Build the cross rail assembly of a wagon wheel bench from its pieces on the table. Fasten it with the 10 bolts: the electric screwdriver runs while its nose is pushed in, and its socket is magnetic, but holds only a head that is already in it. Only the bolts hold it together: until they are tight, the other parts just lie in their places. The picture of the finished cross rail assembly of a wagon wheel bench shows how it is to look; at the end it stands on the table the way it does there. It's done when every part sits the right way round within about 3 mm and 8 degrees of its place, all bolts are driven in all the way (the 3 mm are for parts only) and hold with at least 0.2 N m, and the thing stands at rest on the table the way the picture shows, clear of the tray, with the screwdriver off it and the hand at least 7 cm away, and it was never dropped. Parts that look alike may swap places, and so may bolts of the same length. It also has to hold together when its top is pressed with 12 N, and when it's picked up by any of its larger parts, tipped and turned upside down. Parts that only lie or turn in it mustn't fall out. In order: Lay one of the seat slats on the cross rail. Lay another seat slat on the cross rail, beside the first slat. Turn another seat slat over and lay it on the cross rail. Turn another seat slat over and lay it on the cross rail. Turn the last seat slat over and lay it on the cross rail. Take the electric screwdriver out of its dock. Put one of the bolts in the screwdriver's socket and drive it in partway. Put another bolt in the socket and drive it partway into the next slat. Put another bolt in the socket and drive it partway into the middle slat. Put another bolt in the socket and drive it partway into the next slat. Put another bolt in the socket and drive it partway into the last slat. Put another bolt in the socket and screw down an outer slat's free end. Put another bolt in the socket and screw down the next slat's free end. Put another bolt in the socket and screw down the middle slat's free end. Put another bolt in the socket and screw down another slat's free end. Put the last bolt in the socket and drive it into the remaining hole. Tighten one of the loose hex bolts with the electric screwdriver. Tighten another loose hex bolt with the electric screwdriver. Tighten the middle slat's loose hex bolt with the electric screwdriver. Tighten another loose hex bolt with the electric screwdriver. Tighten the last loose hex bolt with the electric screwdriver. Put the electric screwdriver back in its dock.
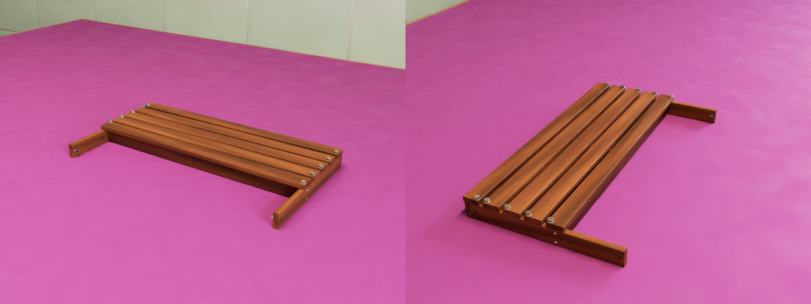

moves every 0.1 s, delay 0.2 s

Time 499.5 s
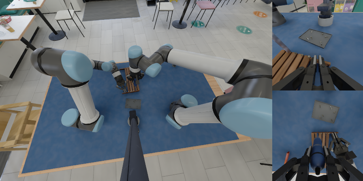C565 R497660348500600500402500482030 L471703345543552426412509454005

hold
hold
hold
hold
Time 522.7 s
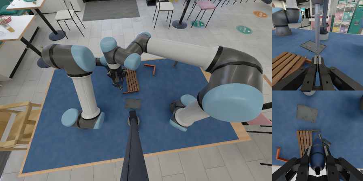C565 R467644342500600500402500482030 L464697347549521416414500450002

hold
R500500500
hold
hold
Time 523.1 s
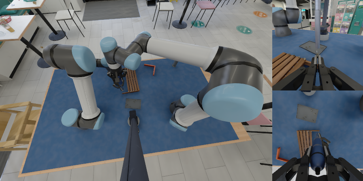C565 R467644342500600500402500482030 L465697346550521416414500449002

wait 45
R500500500
R499503502
R498506503
R498506502
R499504501 L500499500
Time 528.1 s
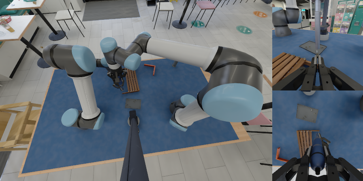C565 R466645343500600500402500482030 L465697346549521416414500449002

R500503501
hold
R500500500
hold
